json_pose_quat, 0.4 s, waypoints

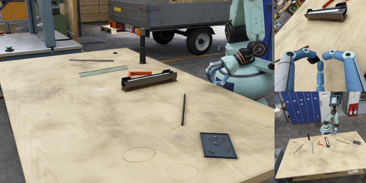R 280 149 68, 72 -42 -55, -66 -16 -74, 20, tips 0 -20 133, 12 7 131, -16 10 133. Base. Camera 1192 1191 489, -43 -84 -34, -89 46 -1
{"arm": {"position": [0.280, 0.149, 0.068], "rotation": [0.130, -0.610, 0.635, -0.455], "gripper": 0.020, "thumb": [0.000, -0.020, 0.133], "index": [0.012, 0.007, 0.131], "middle": [-0.016, 0.010, 0.133]}, "base": [0.000, 0.000, 0.000]}

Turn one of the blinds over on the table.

{"arm": {"position": [0.278, 0.147, 0.065], "rotation": [0.010, -0.721, 0.446, -0.530], "gripper": 0.005, "thumb": [0.000, -0.018, 0.131], "middle": [-0.014, 0.006, 0.131]}}
